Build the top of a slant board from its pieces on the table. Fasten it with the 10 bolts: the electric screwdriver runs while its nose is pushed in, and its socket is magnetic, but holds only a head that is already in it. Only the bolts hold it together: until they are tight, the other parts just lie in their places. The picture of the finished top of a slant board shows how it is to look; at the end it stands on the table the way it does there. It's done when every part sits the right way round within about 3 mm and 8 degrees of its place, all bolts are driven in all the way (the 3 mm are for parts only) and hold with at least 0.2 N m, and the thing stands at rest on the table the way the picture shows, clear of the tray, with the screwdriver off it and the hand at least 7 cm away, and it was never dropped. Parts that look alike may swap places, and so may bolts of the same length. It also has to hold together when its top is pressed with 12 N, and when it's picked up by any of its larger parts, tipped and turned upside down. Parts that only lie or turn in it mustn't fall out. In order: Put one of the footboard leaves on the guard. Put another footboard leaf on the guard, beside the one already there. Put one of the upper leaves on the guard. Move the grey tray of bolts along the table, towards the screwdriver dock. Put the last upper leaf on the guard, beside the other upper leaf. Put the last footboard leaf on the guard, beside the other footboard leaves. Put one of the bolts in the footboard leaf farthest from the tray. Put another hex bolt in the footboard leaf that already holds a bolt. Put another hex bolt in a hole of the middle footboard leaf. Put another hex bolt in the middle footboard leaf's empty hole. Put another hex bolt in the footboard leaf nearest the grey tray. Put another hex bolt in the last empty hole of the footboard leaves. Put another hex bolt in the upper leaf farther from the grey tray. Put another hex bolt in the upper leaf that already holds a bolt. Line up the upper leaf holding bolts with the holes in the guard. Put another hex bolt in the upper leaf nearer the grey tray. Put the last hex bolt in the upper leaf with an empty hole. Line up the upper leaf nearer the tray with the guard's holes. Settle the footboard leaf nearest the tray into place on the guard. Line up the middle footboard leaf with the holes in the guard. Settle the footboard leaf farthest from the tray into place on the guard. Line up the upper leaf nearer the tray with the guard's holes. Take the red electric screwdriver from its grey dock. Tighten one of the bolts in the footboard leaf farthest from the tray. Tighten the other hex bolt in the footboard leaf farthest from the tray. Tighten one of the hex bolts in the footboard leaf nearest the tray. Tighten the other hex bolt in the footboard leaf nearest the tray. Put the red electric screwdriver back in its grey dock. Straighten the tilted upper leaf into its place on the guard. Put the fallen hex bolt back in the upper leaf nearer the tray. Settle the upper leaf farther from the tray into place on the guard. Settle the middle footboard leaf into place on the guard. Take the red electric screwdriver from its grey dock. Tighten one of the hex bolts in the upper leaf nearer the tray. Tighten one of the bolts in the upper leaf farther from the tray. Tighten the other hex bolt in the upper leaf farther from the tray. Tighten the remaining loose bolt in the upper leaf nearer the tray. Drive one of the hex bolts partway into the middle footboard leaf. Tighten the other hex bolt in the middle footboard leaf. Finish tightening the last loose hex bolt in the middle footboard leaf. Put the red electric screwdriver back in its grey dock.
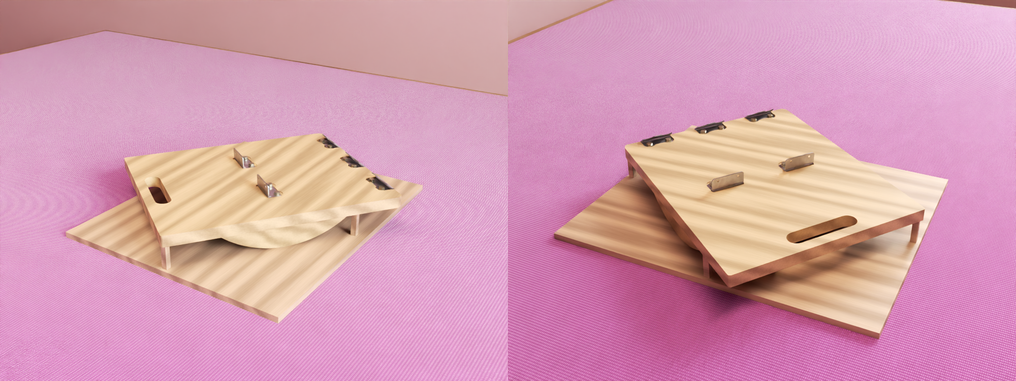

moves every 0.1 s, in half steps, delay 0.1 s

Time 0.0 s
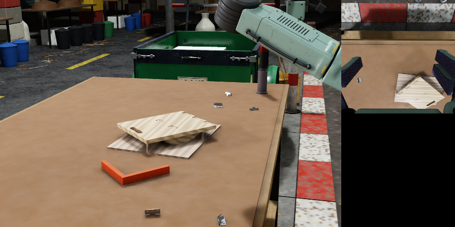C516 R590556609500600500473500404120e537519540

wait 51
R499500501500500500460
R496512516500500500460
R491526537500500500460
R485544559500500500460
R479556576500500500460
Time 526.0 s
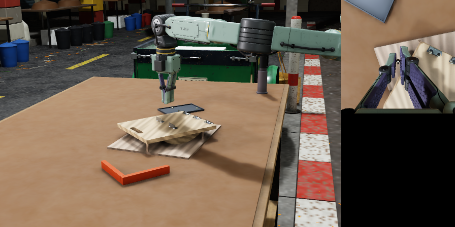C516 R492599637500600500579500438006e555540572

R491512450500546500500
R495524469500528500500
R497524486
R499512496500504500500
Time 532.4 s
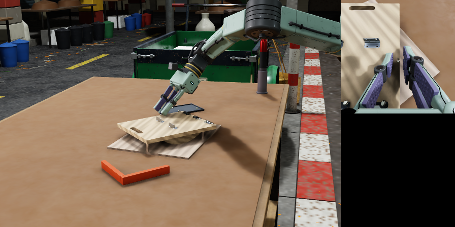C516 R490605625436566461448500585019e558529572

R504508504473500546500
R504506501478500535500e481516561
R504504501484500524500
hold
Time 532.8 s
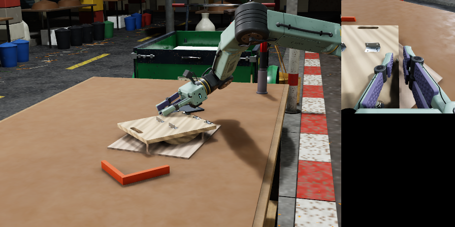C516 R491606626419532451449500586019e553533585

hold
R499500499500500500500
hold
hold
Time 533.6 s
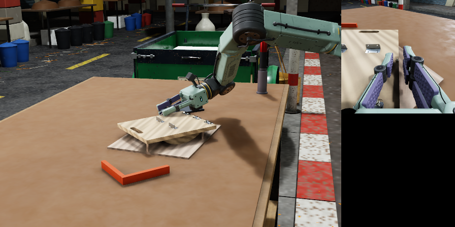C516 R491607627417526450449500586019e552533588

hold
hold
hold
hold
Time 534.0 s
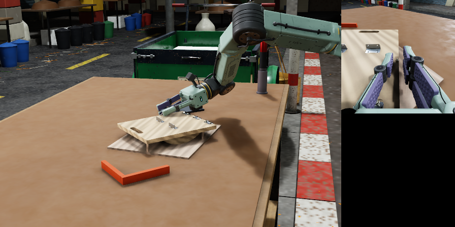C516 R491607627417526450449500586019e552533588

hold
hold
hold
hold
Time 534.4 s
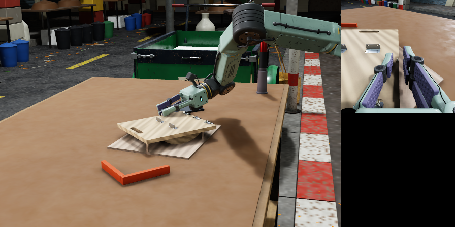C516 R491607627417526450449500586019e552533588

hold
hold
hold
hold
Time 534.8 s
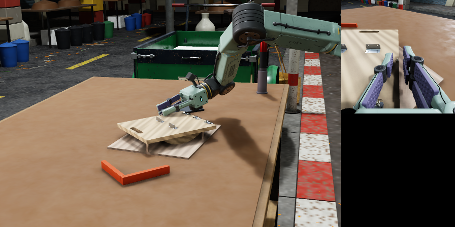C516 R491607627417526450449500586019e552533588

hold
hold
hold
R503498500
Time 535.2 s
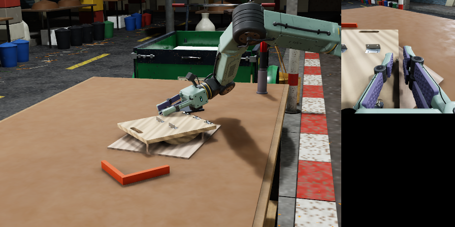C516 R491607627417526450449500586019e552533588

hold
hold
hold
hold
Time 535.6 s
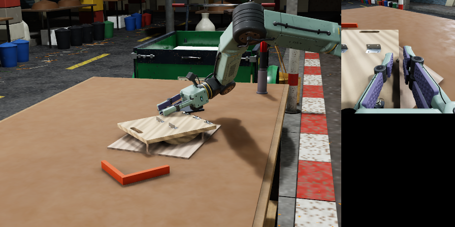C516 R491606627417526450449500586019e552533588

hold
hold
hold
hold
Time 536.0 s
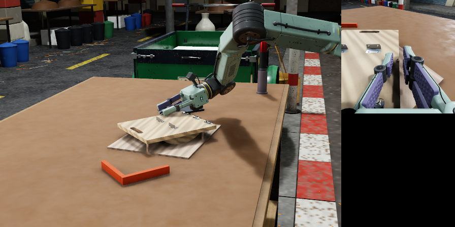C516 R491606627417526450449500586019e552533588

hold
hold
hold
hold
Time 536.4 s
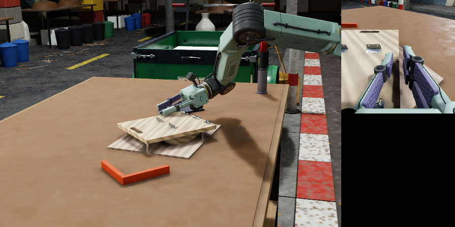C516 R491606627417526450449500586019e552533588

hold
hold
hold
hold
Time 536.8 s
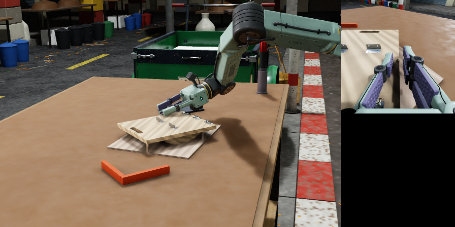C516 R491606627417526450449500586019e552533588

hold
hold
hold
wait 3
R500500500500498500482
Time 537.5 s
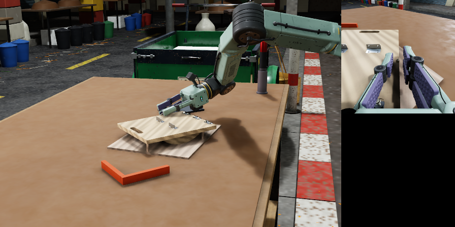C516 R491606627417526450449500586019e552533588

hold
R500500500500500500500
hold
hold
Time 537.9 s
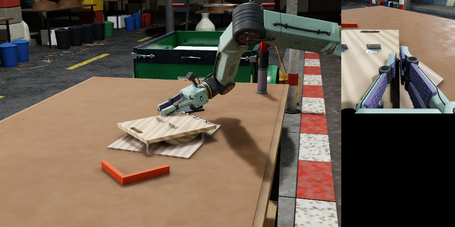C516 R491606627417526450448500585006e552533588

hold
hold
hold
hold
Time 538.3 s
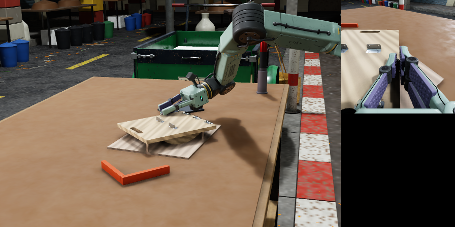C516 R491606627417526450448500586005e552533588

hold
hold
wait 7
R500498500
R500488500503500494500
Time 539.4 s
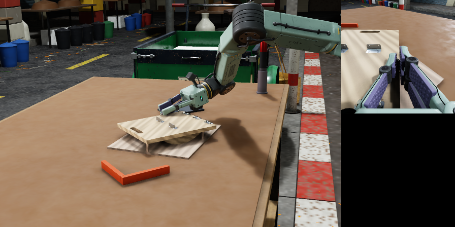C516 R491606627417526450448500586005e552533588

R497474500507500487500
R494462497520500469500
R494460494530500451500e535460416
R496464490535510438500e542492386
